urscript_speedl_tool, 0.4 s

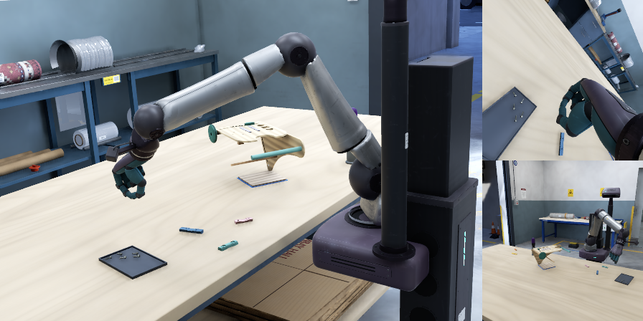R -291 492 1394, 10 99 12, -77 0 64, 0, tips 18 40 107, 19 52 109, 7 45 63, -10 43 56, -22 42 51. Base. Camera 622, -2 28 96, 100 6 0

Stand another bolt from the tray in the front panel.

speedl(in_tool([-0.189, 0.052, -0.119, 0.08, -0.29, 0.35]), a=5)
rq_move(255)
set_thumb([0.000, 0.000, 0.000])
set_index([0.000, 0.000, 0.000])
set_middle([0.000, 0.000, 0.000])
set_ring([0.000, 0.000, 0.000])
set_little([0.000, 0.000, 0.000])
set_base([0.000, 0.000, 0.000])
